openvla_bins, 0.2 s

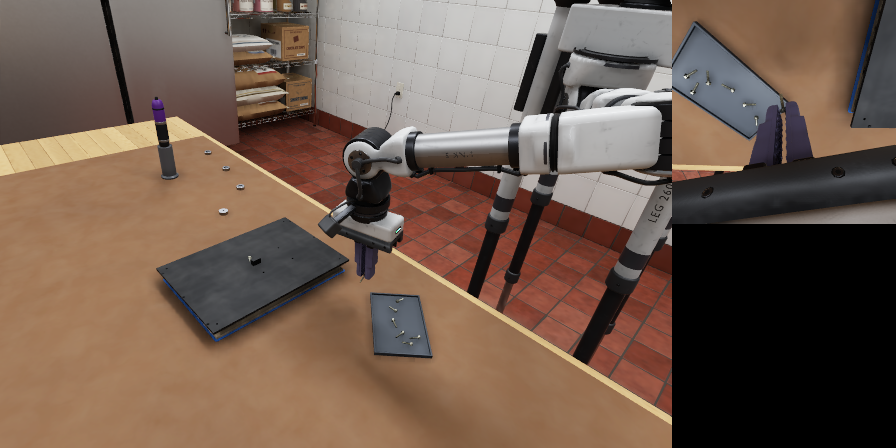R 53 82 724, 1 84 55, -83 -30 48, 6. Base. Camera 529, 6 -85 -52

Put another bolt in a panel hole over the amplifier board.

107 120 137 161 120 95 8 128 128 128
